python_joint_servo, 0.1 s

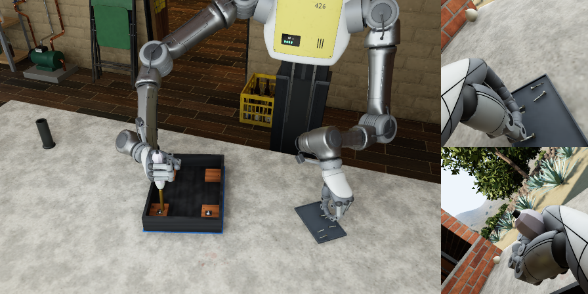R joints 47 51 -78 62 29 52 129, 722 -224 204, -13 99 2, 99 13 4, 0, tips 23 66 114, 22 44 69, 6 44 69, -10 40 64. L joints 19 14 -34 99 -14 -96 79, 606 191 30, 4 -4 -100, -74 -67 0, 0, tips 19 -45 122, 20 -57 123, 7 -48 70, -11 -45 63. Torso joints 755. Base. Camera 1455 127 863, -77 -25 -59, -32 95 0
right.servo_j([0.820, 0.888, -1.358, 1.080, 0.507, 0.912, 2.257])
right.gripper.move(0.000)
right.move_thumb(0.023, 0.066, 0.114)
right.move_index(0.022, 0.044, 0.069)
right.move_middle(0.006, 0.044, 0.069)
right.move_ring(-0.010, 0.040, 0.064)
left.servo_j([0.338, 0.248, -0.601, 1.725, -0.237, -1.680, 1.377])
left.gripper.move(0.000)
left.move_thumb(0.019, -0.045, 0.122)
left.move_index(0.020, -0.057, 0.123)
left.move_middle(0.007, -0.048, 0.070)
left.move_ring(-0.011, -0.045, 0.063)
torso.move(0.755)
base.move(0.000, 0.000, 0.000)

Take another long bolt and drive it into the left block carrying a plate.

right.servo_j([0.814, 0.877, -1.360, 1.063, 0.516, 0.929, 2.263])
right.move_thumb(0.024, 0.069, 0.112)
right.move_index(0.023, 0.051, 0.062)
right.move_middle(0.006, 0.047, 0.066)
right.move_ring(-0.012, 0.047, 0.058)
left.servo_j([0.339, 0.247, -0.601, 1.723, -0.236, -1.681, 1.377])
left.move_thumb(0.019, -0.049, 0.121)
left.move_index(0.021, -0.053, 0.121)
left.move_ring(-0.011, -0.045, 0.062)
